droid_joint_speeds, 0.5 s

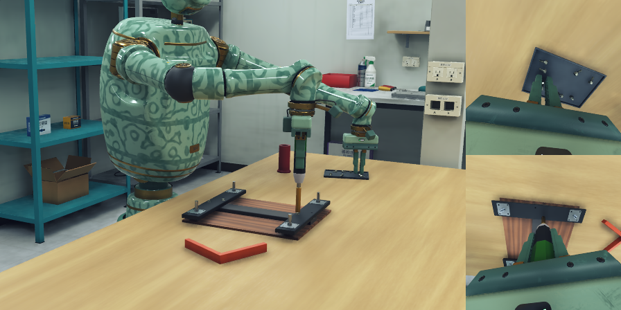R joints 91 35 -77 70 119 -115 52, 606 -263 162, 0 0 -100, 35 -94 0, 30. L joints 75 41 -76 63 103 -95 163, 592 350 21, 0 -1 -100, -91 -41 0, 8. Torso joints 276. Base. Camera 1163 -1779 502, -43 88 -20, 90 44 2

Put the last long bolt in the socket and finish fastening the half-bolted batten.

[0.00, 0.00, 0.00, 0.00, 0.00, 0.00, 0.00, 1.00, -0.04, 0.08, 0.02, 0.29, -0.01, -0.07, -0.52, 0.93, 0.000, 0.000, 0.000, 0.000]
